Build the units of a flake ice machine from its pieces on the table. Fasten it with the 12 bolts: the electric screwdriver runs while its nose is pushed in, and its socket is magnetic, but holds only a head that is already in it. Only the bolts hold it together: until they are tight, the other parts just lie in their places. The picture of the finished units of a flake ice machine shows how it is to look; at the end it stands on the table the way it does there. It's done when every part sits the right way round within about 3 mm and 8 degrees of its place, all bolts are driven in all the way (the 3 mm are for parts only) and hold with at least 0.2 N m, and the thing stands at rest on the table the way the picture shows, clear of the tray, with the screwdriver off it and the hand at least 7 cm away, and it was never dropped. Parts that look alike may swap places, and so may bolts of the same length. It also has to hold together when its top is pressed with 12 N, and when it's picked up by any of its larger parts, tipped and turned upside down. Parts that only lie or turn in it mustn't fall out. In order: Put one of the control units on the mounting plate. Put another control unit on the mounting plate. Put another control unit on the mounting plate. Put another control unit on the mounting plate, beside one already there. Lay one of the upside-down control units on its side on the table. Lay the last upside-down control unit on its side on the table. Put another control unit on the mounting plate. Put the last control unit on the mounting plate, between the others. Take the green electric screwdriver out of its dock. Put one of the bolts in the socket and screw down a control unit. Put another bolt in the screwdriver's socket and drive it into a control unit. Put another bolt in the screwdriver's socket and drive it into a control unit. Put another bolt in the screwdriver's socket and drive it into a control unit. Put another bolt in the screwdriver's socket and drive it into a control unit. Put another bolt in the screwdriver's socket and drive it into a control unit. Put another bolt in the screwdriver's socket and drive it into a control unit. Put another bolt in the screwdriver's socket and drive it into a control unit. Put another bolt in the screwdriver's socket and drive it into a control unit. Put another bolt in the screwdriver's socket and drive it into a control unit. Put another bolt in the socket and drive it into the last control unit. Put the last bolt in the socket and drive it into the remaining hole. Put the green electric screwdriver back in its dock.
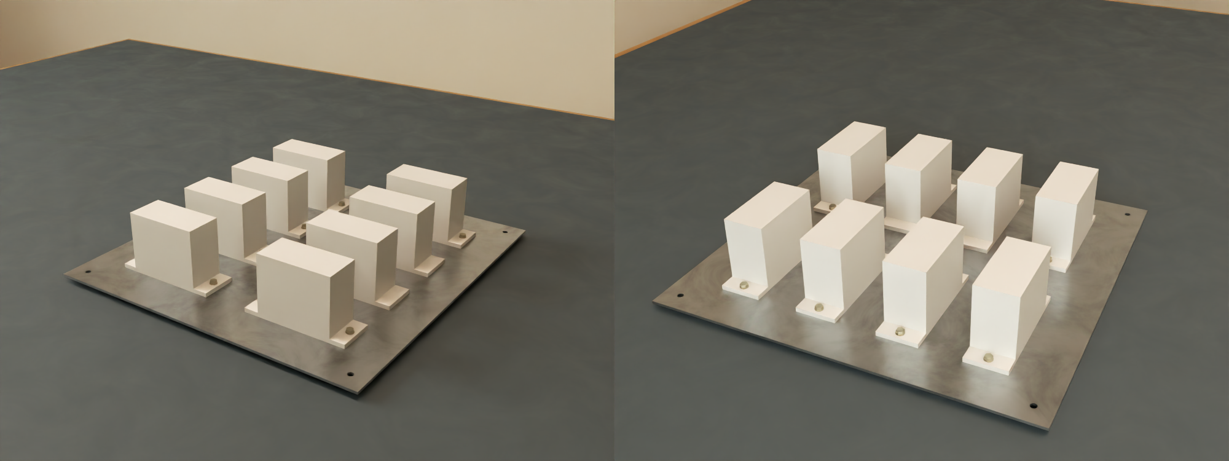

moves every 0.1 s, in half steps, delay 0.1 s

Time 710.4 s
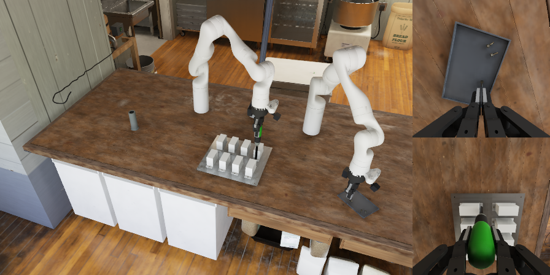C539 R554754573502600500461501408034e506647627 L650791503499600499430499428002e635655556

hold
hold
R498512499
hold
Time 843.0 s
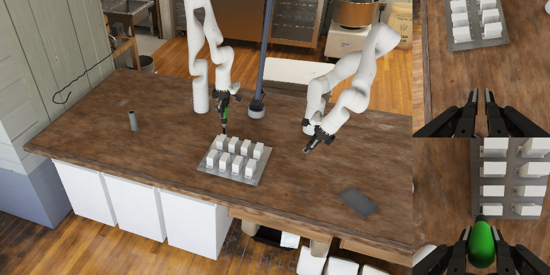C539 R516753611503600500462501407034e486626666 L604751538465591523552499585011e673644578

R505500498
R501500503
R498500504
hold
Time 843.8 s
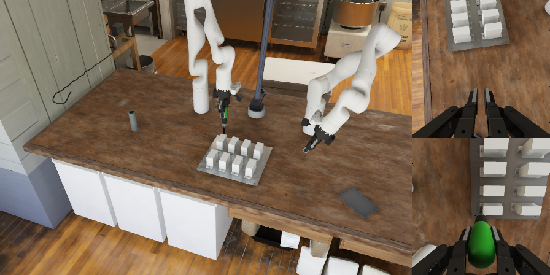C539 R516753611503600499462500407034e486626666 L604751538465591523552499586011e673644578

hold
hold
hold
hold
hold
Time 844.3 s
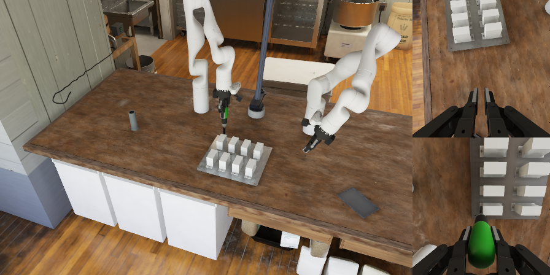C539 R516753611503600499462500407034e485626666 L604751538465591523552499585011e673644578

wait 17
R500502500
R500506500
hold
hold
hold
hold
hold
R500506500
R500508500
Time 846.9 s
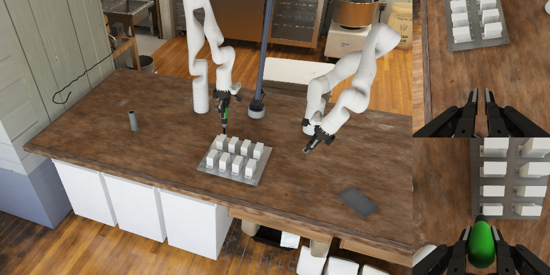C539 R516753611502600499462500407034e485626665 L604751538465591523552499586011e673644578

hold
R499508502
hold
R500508500
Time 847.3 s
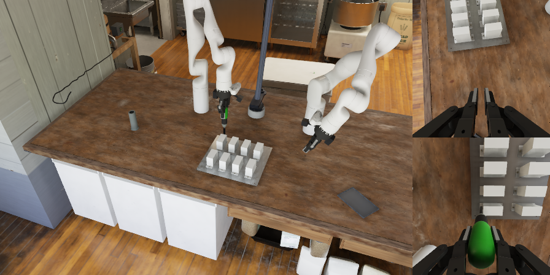C539 R516753611503600499462500407034e485626665 L604751538465591523552499586011e673644578

R500508500
hold
R499508502
hold
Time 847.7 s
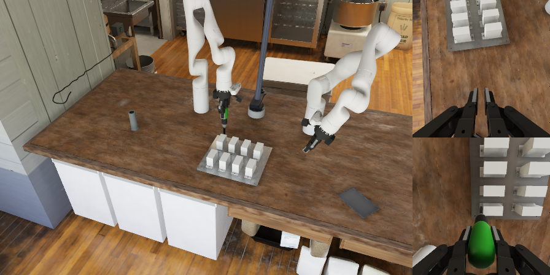C539 R516754611502600499462500407034e485626665 L604751538465591523552499586011e673644578

R500510500
hold
R500508500
hold
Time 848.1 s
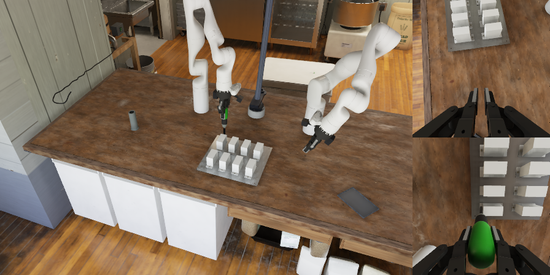C539 R516754611502600499462500407034e485626665 L604751538465591523552499585011e673644578

R499508502
hold
hold
hold
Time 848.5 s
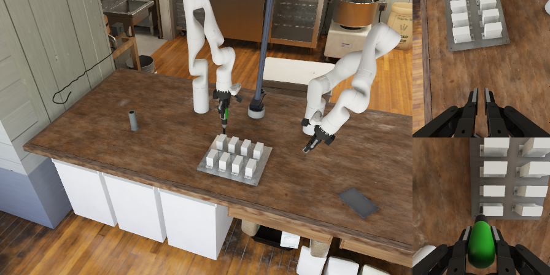C539 R516754611502600499462500407034e485626665 L604751538465591523552499586011e673644578

R500510500
hold
hold
hold
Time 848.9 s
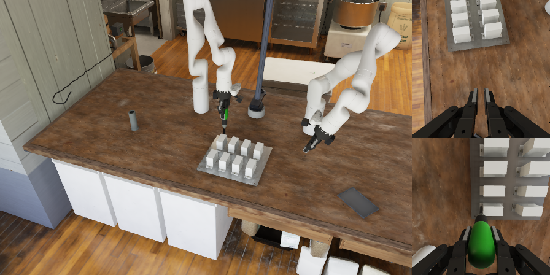C539 R516754611502600499462500407034e485626664 L604751538465591523552499585011e673644578

hold
hold
hold
hold
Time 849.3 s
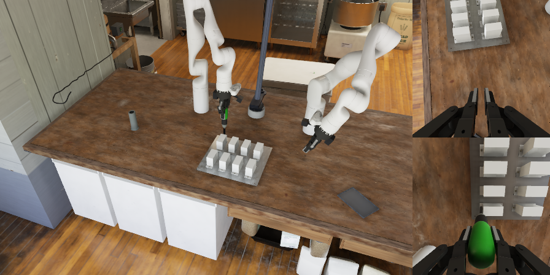C539 R516754611502600499462500407034e485626664 L604751538465591523552499585011e673644578

R499510502
hold
hold
hold
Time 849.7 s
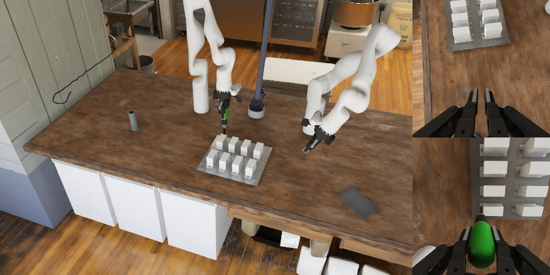C539 R516754611502600499462500407034e485626664 L604751538465591523552499586011e673644578

hold
hold
hold
hold
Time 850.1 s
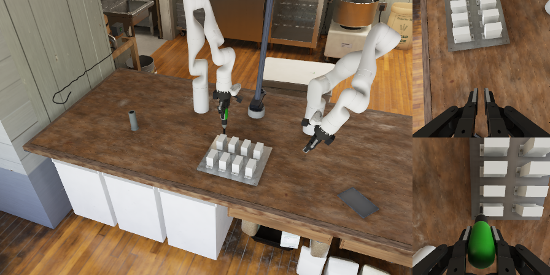C539 R516754611502600499462500407034e485626664 L604751538465591523552499586011e673644578

R499510502
hold
hold
hold
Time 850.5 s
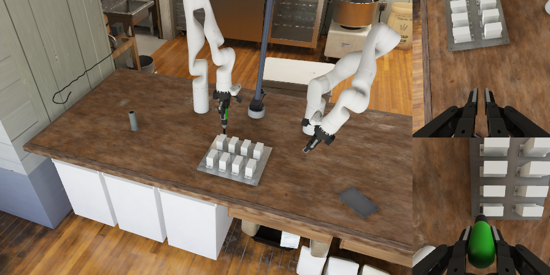C539 R516755611502600499462500407034e485626664 L604751538465591523552499586011e673644578

hold
hold
hold
R500510500
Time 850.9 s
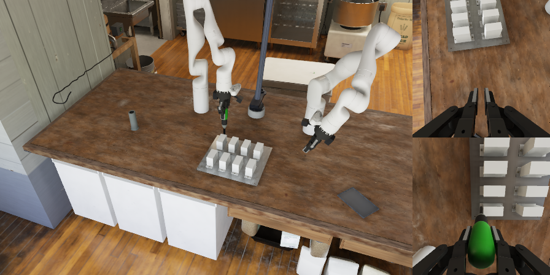C539 R516755611502600499462500407034e485626664 L604751538465591523552499586011e673644578

hold
hold
hold
hold
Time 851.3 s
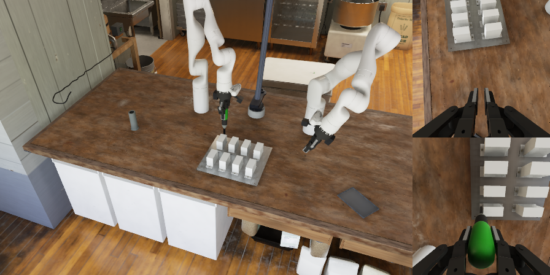C539 R516755611502600499463500407034e485626664 L604751538465591523552499586011e673644578

hold
hold
hold
hold
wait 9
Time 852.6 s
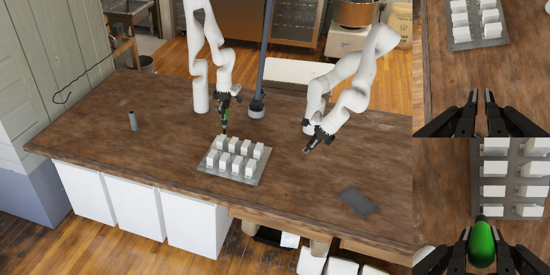C539 R516755611502600499462500407034e485626664 L604751538465591523552499586011e673644578

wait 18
R499508502
R499498502
R500482500
R500462500
R501438498
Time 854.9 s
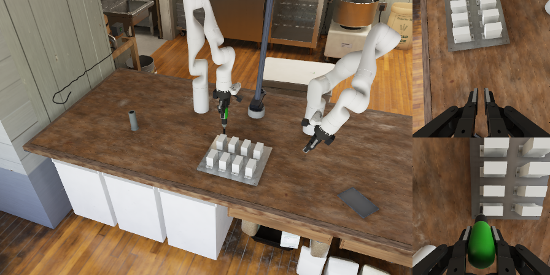C539 R516751611502600499462500407034e485626667 L604751538465591523552499585011e673644578

R501422498
R498422499
R484432496
R465450493
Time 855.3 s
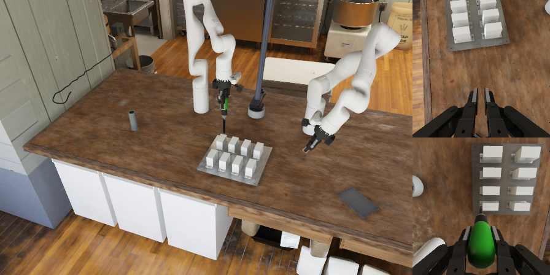C539 R515736611502600498462499407034e484624675 L604751538465591523552499585011e673644578

R437470491502504501500
R413484490500506500500
R400492488500508500500
R398494487500510500500
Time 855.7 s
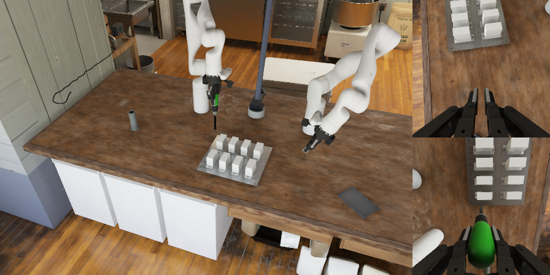C539 R499732609503600499459500409034e482623680 L604751538465591523552499586011e673644578

R399494485502514501500
R398494484502518501500
R398494484500518500500
R396492488499518502500
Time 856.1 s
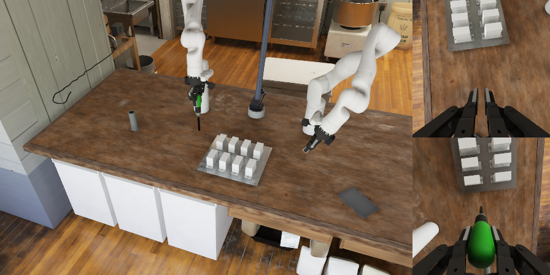C539 R478731606503600499449500414034e480624679 L604751538465591523552499586011e673644578

R396492495499518502500
R398494505500518500500
R399494512500518500500
R400492517499518502500
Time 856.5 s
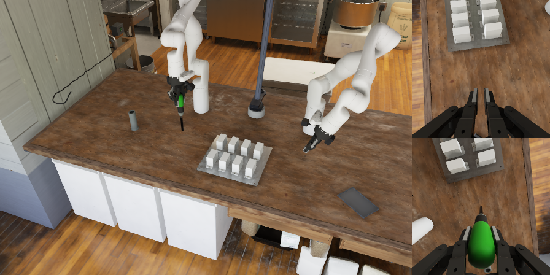C539 R457730606503600498438500421034e477624677 L604751538465591523552499586011e673644578

R400492526501518503500
R401494533502518501500
R406494541500518500500
R409494547500520500500
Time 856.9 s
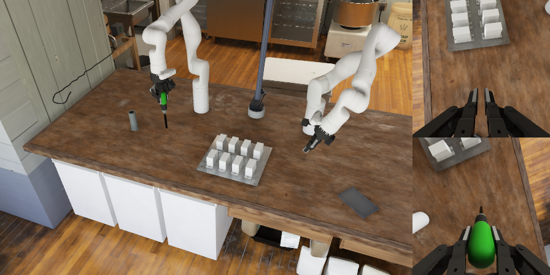C539 R437729613502600499429501430034e474625676 L604751538465591523552499586011e673644578

R412492551499524502500
R410490554502524501500
R414490556502522501500
R418492561500522500500
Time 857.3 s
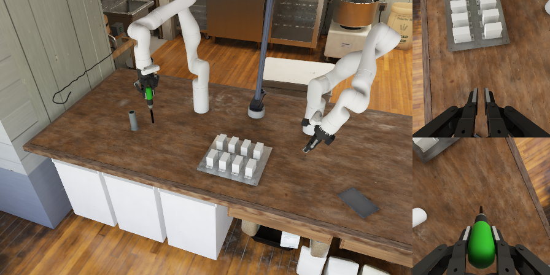C539 R419727624502600498418501443034e471625677 L604751538465591523552499586011e673644578

R421492562499520502500
R422492565501518503500
R425492564500514500500
R428492563500510500500
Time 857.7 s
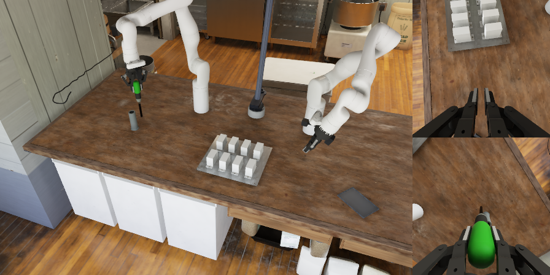C539 R403726637501600498411500454034e466626677 L604751538465591523552499586011e673644578

R438492557500508500500
R451494544
R465496536
R476496524
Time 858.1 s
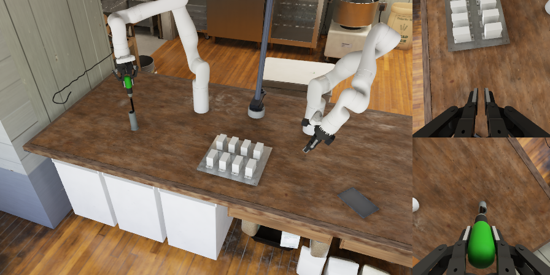C539 R392725647501600498410500457034e462627677 L604751538465591523552499586011e673644578

R486498513
hold
R499498502
hold
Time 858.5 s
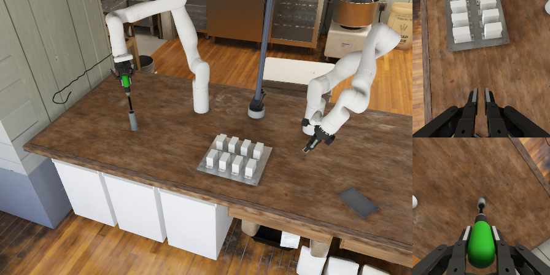C539 R391725649501600498410500457034e461627677 L604751538465591523552499585011e673644578

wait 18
R500500500
R497514501
R496530503
R496546503
